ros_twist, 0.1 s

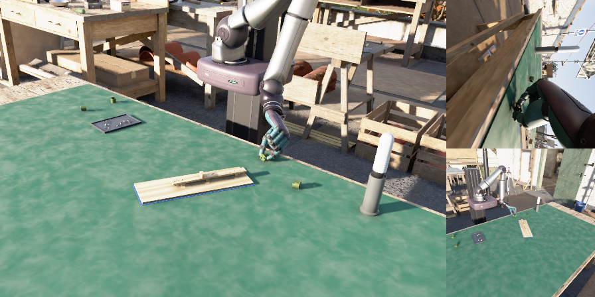R 286 329 16, 70 -9 -71, 13 99 0, 7, tips 16 32 125, 16 62 125, 7 45 65, -10 42 57, -21 41 52. Base. Camera 1290 919 604, -71 -54 -44, -62 78 5

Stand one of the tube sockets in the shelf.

twist: {linear: {x: 0.005, y: 0.001, z: 0.075}, angular: {x: -0.02, y: 0.05, z: -0.04}}
gripper: {position: 0.000}
thumb: {thumb_x: 0.000, thumb_y: 0.000, thumb_z: 0.000}
index: {index_x: 0.000, index_y: 0.000, index_z: 0.000}
middle: {middle_x: 0.000, middle_y: 0.000, middle_z: 0.000}
ring: {ring_x: 0.000, ring_y: 0.000, ring_z: 0.000}
little: {little_x: 0.000, little_y: 0.000, little_z: 0.000}
cmd_vel: {linear: {x: 0.000, y: 0.000}, angular: {z: 0.00}}
